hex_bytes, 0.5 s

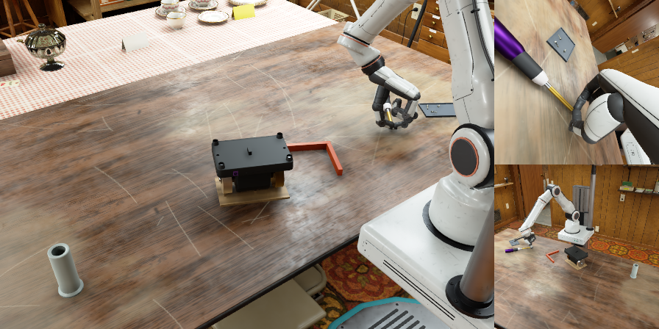R 423 758 1181, -2 96 -29, 100 0 -8, 0, tips 25 59 154, 27 74 156, 10 64 89, -14 61 80, -31 59 72. Camera 766, 0 60 80, 100 0 0

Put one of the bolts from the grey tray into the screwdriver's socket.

81B7F57EA8B1A5680FFFF800800800800800800800800800800800800800800800
